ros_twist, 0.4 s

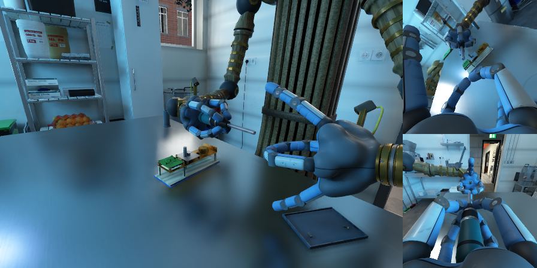R 581 132 206, 2 100 -1, 71 -2 -71, 24, tips 0 -21 178, 20 1 178, -2 23 178, -23 -1 178. L 589 305 184, 0 -98 -22, -100 0 -1, 0, tips 0 9 163, 135 0 167, 0 -10 163, -134 0 167. Base. Camera 945 519 345, -57 -76 -32, -80 60 1

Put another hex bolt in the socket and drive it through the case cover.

right_twist: {linear: {x: 0.000, y: 0.000, z: 0.000}, angular: {x: 0.00, y: 0.00, z: 0.00}}
right_gripper: {position: 0.009}
right_thumb: {thumb_x: 0.000, thumb_y: 0.000, thumb_z: 0.000}
right_index: {index_x: 0.000, index_y: 0.000, index_z: 0.000}
right_middle: {middle_x: 0.000, middle_y: 0.000, middle_z: 0.000}
right_ring: {ring_x: 0.000, ring_y: 0.000, ring_z: 0.000}
left_twist: {linear: {x: -0.014, y: -0.040, z: 0.048}, angular: {x: -0.45, y: 0.01, z: 0.01}}
left_gripper: {position: 0.000}
left_thumb: {thumb_x: 0.000, thumb_y: 0.000, thumb_z: 0.000}
left_index: {index_x: 0.000, index_y: 0.000, index_z: 0.000}
left_middle: {middle_x: 0.000, middle_y: 0.000, middle_z: 0.000}
left_ring: {ring_x: 0.000, ring_y: 0.000, ring_z: 0.000}
cmd_vel: {linear: {x: 0.000, y: 0.000}, angular: {z: 0.000}}
